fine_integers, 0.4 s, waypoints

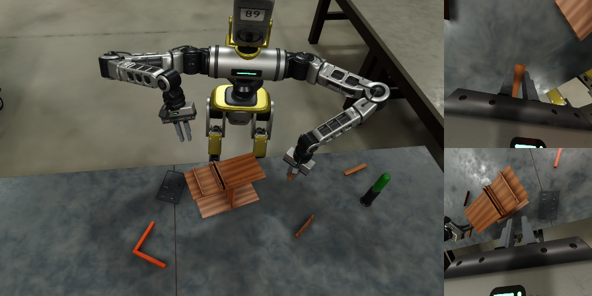R 389 -208 1076, 32 23 -92, 3 -97 -23, 16. L 362 215 837, 1 -8 -100, -62 -78 6, 17. Base. Camera 1067 -77 1880, -62 0 -78, -4 100 3
38946,-20803,107617,-28659,98,-4823,1619,36240,21518,83712,28938,-10122,548,1741,0,0,0

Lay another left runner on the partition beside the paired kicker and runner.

36361,-11472,109508,-26242,44,-2486,1619,34750,17829,89790,23522,-17588,2353,25,-9,-5,0
